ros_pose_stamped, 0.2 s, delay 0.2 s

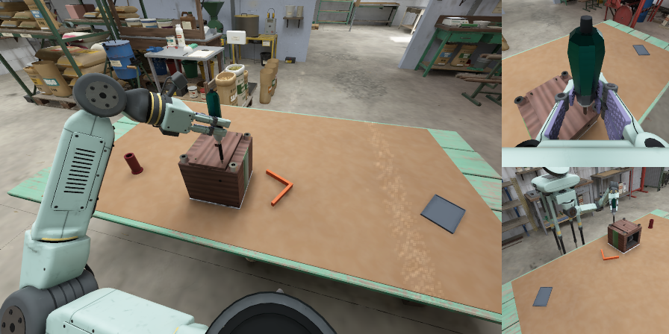R 645 210 335, 65 -56 -51, -65 -76 0, 29. Base. Head 14 43. Camera 237 20 592, 71 17 -68, 24 -97 0
pose: {position: {x: 0.6446, y: 0.2096, z: 0.3349}, orientation: {x: 0.815, y: -0.300, z: 0.465, w: 0.174}}
gripper: {position: 0.0288}
base: {forward: 0.0000, left: 0.0000, turn_left: 0.000}
head: {pan: 0.242, tilt: 0.751}

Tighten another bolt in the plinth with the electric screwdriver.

pose: {position: {x: 0.6439, y: 0.2089, z: 0.3280}, orientation: {x: 0.815, y: -0.300, z: 0.464, w: 0.174}}
gripper: {position: 0.0000}
base: {forward: 0.0001, left: -0.0002, turn_left: 0.000}
head: {pan: 0.239, tilt: 0.751}
